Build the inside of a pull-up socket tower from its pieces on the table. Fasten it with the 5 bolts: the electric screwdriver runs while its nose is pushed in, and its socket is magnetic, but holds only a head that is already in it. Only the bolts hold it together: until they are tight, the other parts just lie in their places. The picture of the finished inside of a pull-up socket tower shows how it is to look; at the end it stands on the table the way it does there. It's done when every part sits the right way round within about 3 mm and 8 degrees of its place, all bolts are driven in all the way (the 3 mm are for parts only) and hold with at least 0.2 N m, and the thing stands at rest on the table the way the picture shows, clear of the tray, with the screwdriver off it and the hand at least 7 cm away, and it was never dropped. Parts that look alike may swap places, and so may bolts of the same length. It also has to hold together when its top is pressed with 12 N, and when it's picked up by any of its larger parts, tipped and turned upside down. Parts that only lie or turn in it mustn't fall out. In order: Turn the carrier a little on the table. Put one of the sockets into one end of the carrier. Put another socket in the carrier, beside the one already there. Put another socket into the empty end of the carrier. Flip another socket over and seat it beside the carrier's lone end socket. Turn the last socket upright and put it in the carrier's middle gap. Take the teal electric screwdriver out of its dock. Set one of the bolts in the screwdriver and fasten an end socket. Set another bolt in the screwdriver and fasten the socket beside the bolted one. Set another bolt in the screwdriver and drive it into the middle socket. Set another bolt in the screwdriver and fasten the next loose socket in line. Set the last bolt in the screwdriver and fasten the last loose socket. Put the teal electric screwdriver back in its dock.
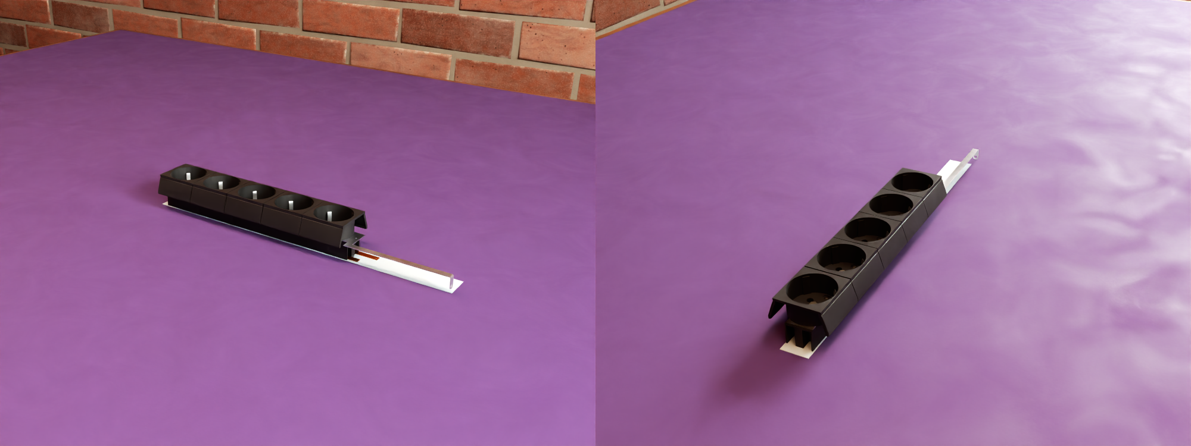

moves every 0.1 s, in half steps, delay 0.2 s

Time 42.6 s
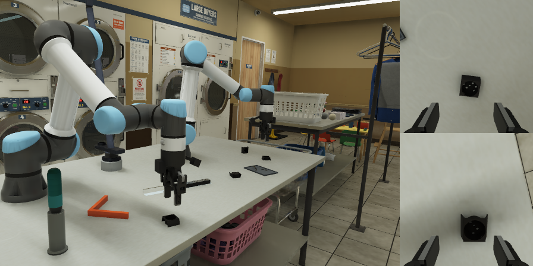C510 R483592466500600501552501415062 L599579668501600500485500599062

R500514500498500499500
hold
hold
hold
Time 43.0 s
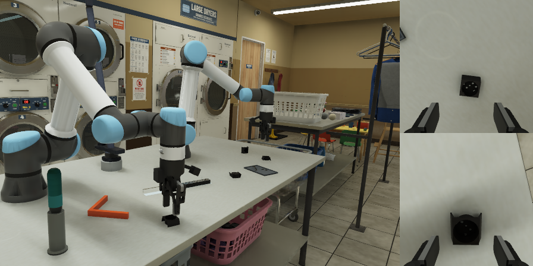C510 R482598463500600500552500415062 L599579668501600500485500599062

R500500500
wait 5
R500506500
R500514500500500500496
R500526500
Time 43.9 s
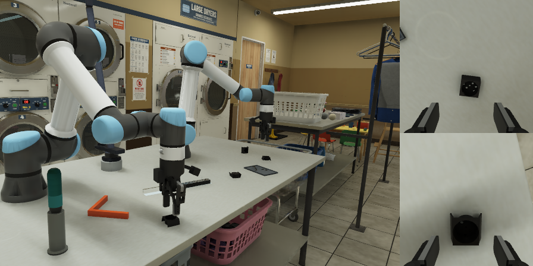C510 R482598463500600500552500415062 L599579668501600500485500599062

R500534500500500500495
R498534499
R498526501
R499516502
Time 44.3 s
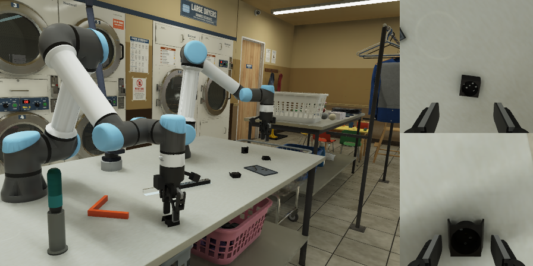C510 R482604463500600500552500415056 L599579668501600500485500599062

R499510502
hold
hold
R500500500500500500483
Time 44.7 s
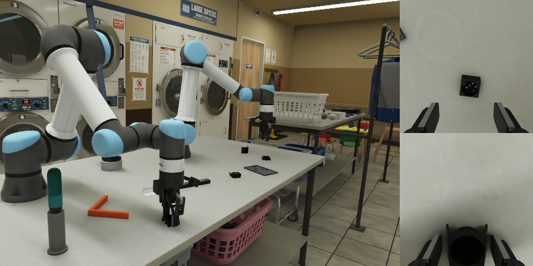C510 R482607464500600500552500415056 L599579668501600500485500599062

hold
R500500500
hold
hold
